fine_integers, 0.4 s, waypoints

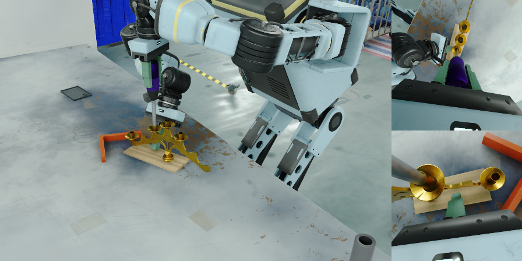R 500 20 781, 49 22 -84, 41 -91 0, 0. L 512 48 1007, -1 0 -100, 87 50 0, 36. Base. Camera 1000 1012 1442, -48 -73 -48, -84 54 1
49954,2029,78122,-28388,-6123,-8336,0,51178,4779,100651,-15646,-27134,2,3647,0,0,0

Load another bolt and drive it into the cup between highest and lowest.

49961,2029,77330,-28429,-6112,-8178,0,51293,4785,100096,-15644,-27121,-3,31,-4,3,0
